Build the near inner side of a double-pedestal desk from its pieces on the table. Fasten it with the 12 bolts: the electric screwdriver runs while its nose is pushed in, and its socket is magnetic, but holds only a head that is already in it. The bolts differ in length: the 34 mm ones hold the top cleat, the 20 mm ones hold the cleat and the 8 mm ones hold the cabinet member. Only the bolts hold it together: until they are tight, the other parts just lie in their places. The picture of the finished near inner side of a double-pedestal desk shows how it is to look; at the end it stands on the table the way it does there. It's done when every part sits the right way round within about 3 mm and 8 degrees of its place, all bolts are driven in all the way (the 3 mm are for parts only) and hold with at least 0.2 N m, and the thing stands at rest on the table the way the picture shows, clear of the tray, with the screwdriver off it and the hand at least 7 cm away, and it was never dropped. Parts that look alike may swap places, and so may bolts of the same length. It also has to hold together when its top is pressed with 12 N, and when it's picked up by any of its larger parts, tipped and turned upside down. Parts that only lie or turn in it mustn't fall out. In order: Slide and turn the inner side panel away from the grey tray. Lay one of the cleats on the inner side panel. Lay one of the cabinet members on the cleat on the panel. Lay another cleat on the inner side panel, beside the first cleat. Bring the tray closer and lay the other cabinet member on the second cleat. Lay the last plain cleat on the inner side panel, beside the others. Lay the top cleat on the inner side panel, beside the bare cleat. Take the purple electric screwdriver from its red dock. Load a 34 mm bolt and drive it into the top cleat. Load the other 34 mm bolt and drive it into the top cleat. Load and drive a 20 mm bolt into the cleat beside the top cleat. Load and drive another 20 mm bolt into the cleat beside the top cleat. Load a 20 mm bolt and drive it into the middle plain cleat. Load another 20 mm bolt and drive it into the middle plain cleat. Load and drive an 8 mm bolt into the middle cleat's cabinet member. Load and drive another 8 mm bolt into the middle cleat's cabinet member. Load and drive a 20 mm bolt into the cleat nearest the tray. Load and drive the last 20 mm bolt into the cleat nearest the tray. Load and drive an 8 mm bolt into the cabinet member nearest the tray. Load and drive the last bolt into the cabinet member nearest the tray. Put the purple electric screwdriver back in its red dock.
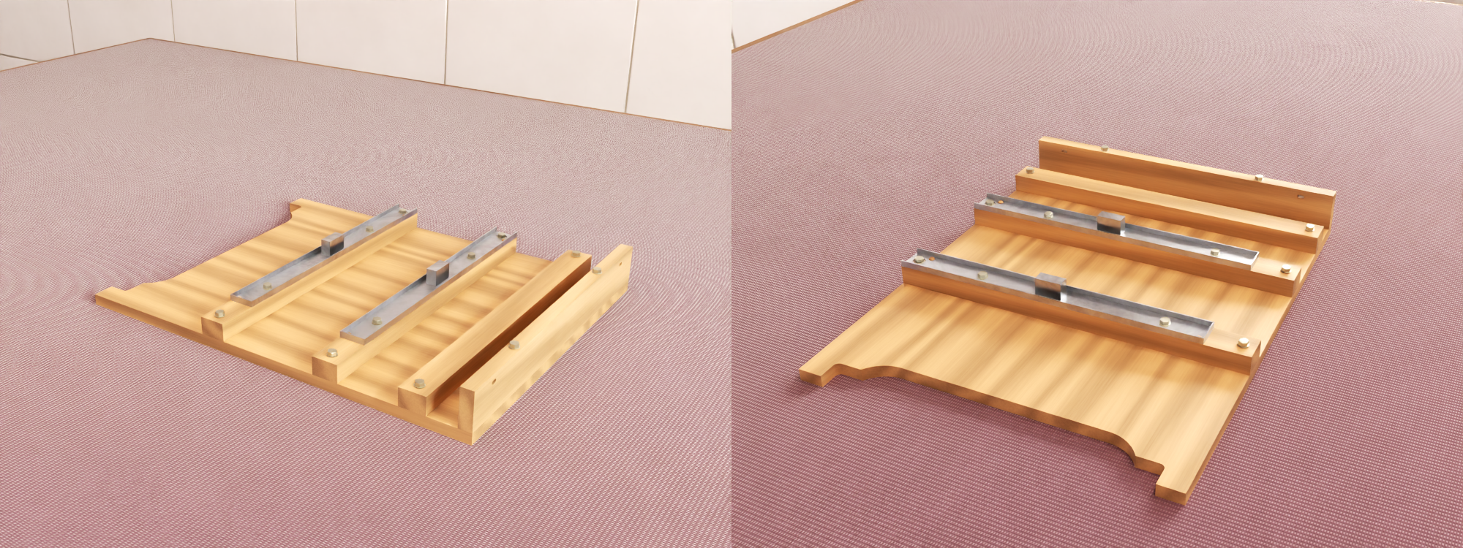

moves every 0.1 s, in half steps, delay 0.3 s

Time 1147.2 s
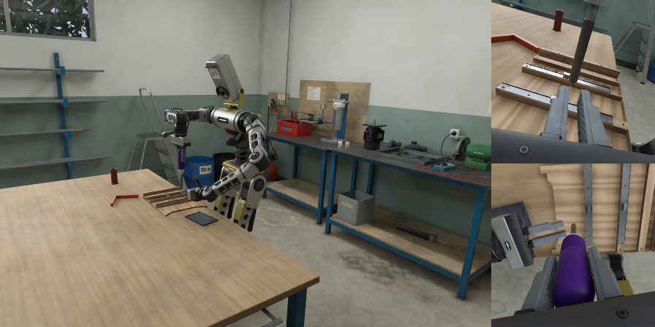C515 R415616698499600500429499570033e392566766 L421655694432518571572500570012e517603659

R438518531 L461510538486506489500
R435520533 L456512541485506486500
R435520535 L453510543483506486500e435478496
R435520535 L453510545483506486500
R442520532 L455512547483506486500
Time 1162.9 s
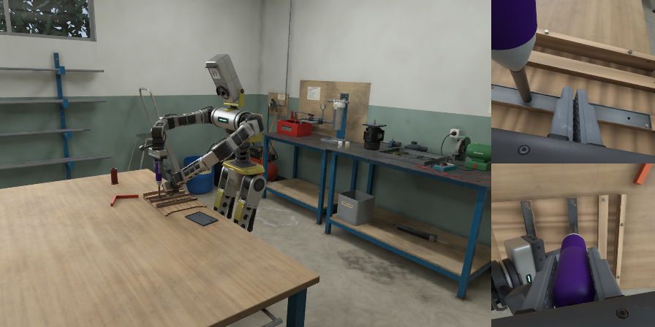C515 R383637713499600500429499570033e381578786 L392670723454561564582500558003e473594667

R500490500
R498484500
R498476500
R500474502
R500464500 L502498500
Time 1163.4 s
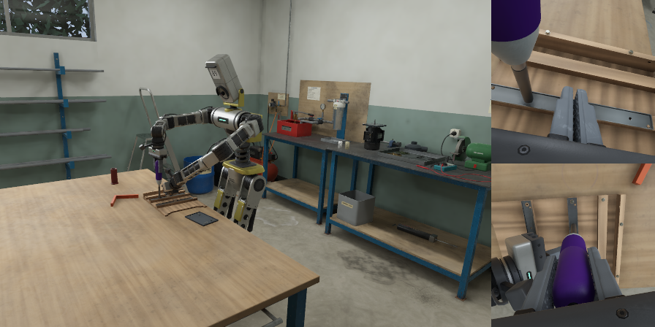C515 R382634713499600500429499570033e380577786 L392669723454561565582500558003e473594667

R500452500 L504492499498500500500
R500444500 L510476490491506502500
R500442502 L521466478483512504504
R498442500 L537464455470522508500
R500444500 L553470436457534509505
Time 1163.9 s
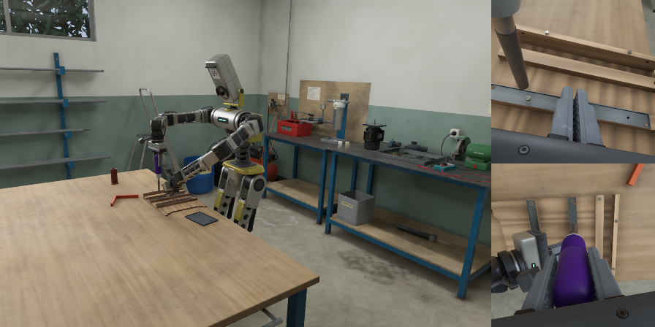C515 R382624714499600500429499570033e380572786 L393667722455563564582502557003e473591666

R502446498 L564480424451542509500
R502450500 L571490420449546507503
R502462500 L575500414450550505500
R502474500 L575506412450554503500e539462482
L575508412453556500500e550486478
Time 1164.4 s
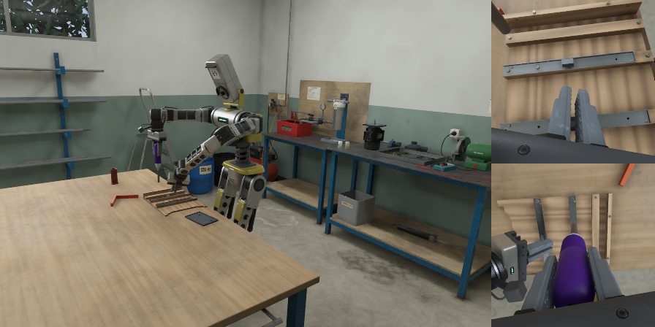C515 R382610714499600500429499570033e380565785 L407661705466581548594525524010e477570659

L577510411454556496500e554500477
L575512410457558492500e553508481
R500500500 L577522415459558489505e551522485
Re500504498 L569532419464556488500e544534487
L559536427468552487497e532534493
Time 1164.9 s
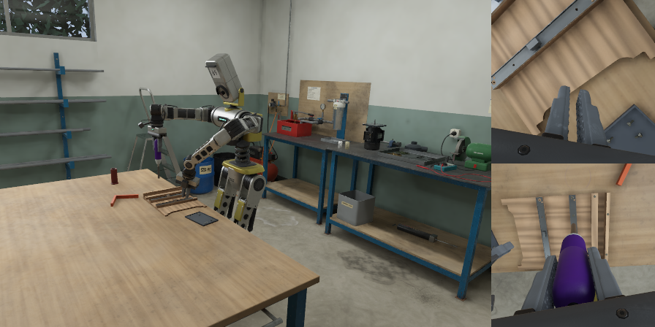C515 R383606714499600500429499570033e380563785 L425662684483595525592524471010e488565654

L547542447476538488500
L530544466486524491500e504530501
L512532482493512496500
L504520493e502522500
L500508500
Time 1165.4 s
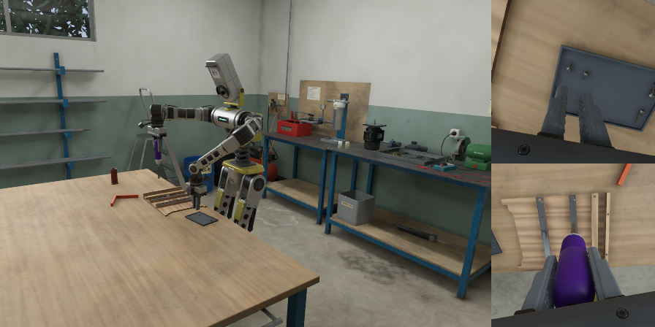C515 R383607714499600500429499570033e380563785 L440671667499600502571502430015e497572652

hold
hold
hold
L500502502
hold
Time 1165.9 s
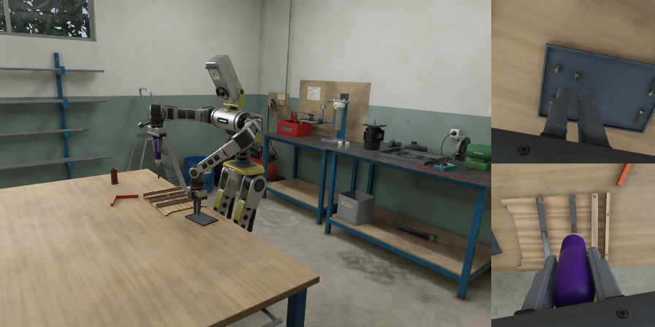C515 R382607714499600500429499570033e380564785 L441675665500600500569500428012e498576652

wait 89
L502502500500502500500
L502504502
L505510505500504498500
L505512507500506498500
L505512505500506500500
L503510503
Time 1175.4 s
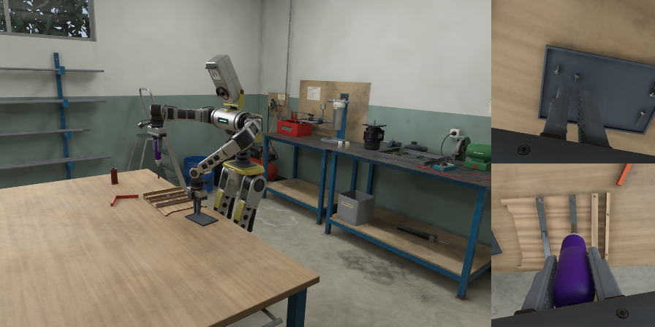C515 R383607714499600500429499570033e380564785 L442676665500600500568500427012e497577652

L503510503
L502508502
L500504500
L500502498
hold
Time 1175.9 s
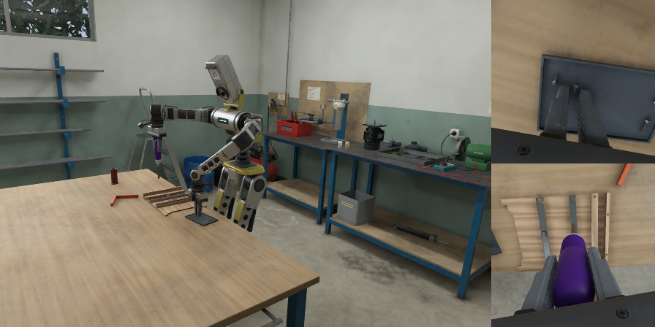C515 R383607714499600500429499570033e380564785 L443679667500600500566500425012e497578652

hold
L500500500500500500488
hold
hold
hold
hold
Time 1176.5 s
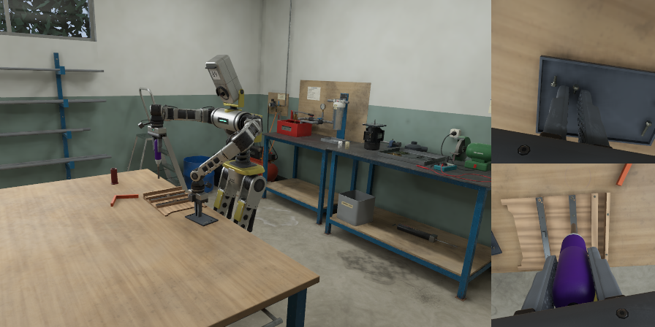C515 R382607714499600500429499570033e380564785 L443679666500600500566500425001e497578652

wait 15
R502498498 L500496500
R507498497 L500490500
R512498494 L498480502500498500500
R518500492 L497470503503494503500
R527500490 L494462509509488506500
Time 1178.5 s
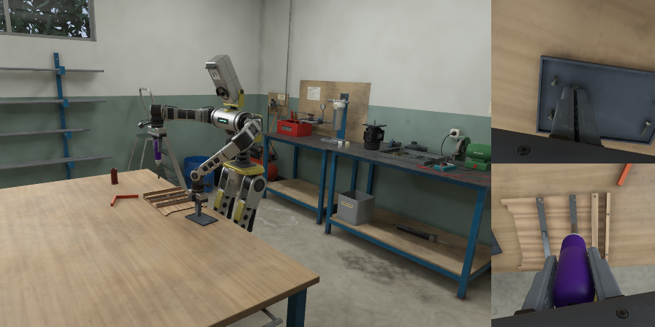C515 R383607713499600500429499570033e380564785 L443679666500600500566500425001e497578652

R533502489 L491456514516478512500
R538502486 L483452521525466516500
R538504484 L477456528534456520500
R541504483 L472464533542450522500
R540504484 L471470537547448519500
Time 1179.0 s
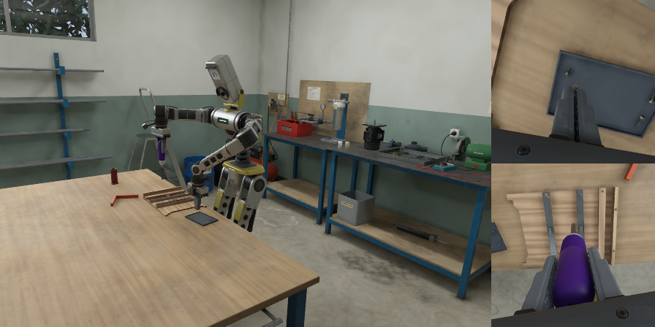C515 R390608711499600500429499570033e382565782 L440668669491599511577513438001e505574651

R540502484 L468470540551446518500
R538500484 L466472542556448515500
R539500482 L466476542559452511500
R541502483 L466480544562456508500
R541504483 L468482544565458504500
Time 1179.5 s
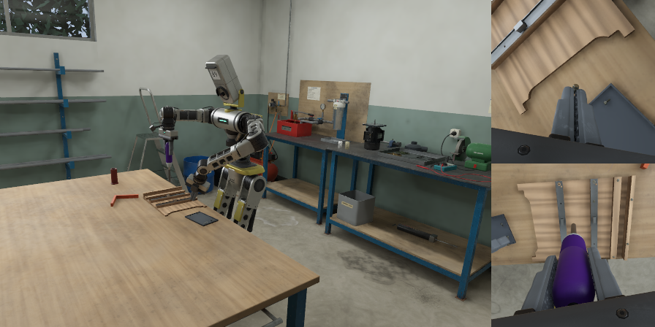C515 R401609706499600500429499570033e385565776 L432659679463583541590543493001e516579651

R541504483 L470484544569462503500
R539504482 L470488541569466501500
R536504484 L471494539570472499500e494558519
R534502485 L474498535564478498500
R530500486 L477502528554482498500
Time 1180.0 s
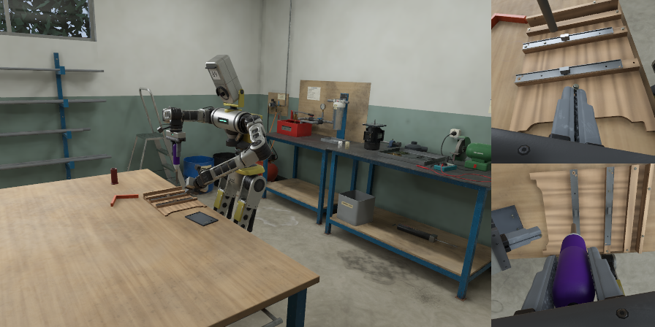C515 R412610701499600500429499570033e390565769 L424655691441549564581532550001e519592654

R523500491 L485504519544488497500
R516500493 L491504512529492498500
R509500498 L494502509516496500500
L497500505506498499500
R502498500
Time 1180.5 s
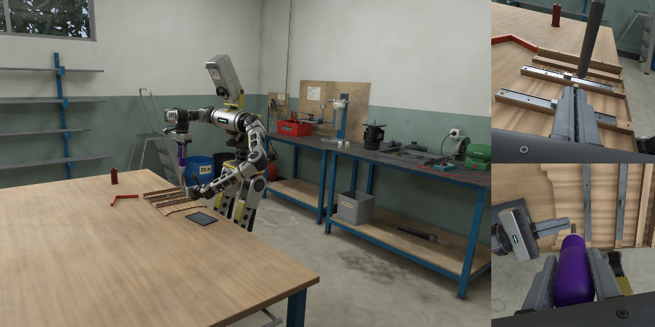C515 R419611698499600500429499570033e393565765 L418655697432519570572503569001e516604659

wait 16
L500500500
hold
hold
L500500500
hold
hold
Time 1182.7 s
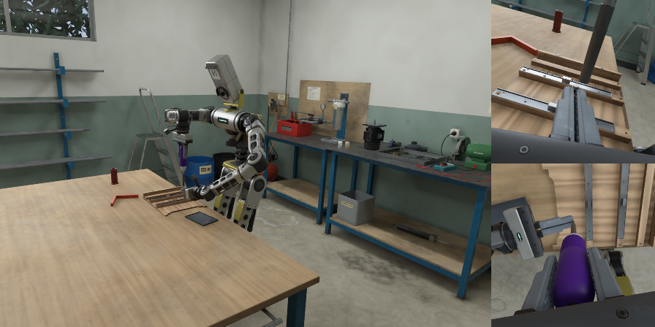C515 R419611698499600500429499570033e394565765 L418655697431517570572500570001e516605659

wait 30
R497500495
R495502493
R495504493
hold
R498502500
R500504500
R500504500
R500502500
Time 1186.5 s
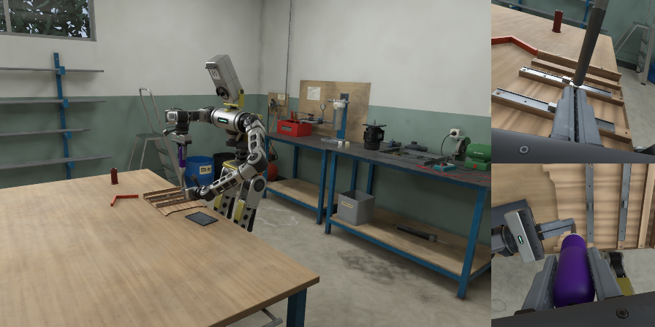C515 R418612697499600500429499570033e394566764 L418655697431517570572500570001e516605659

R502502500
R502504498
R502506498
R500506500
R500508500
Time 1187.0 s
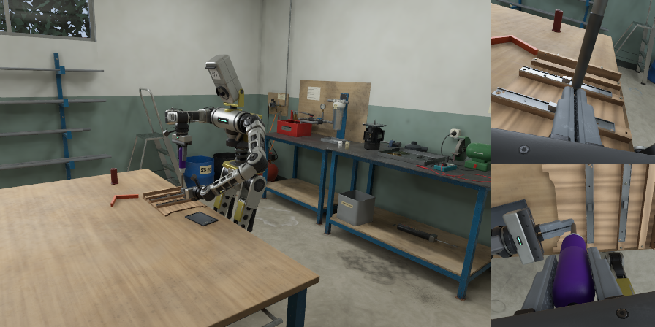C515 R418614697498600500429499570033e394566764 L418656697431518570571500570001e516605659

R500508502
R500508500
R500508500
hold
hold
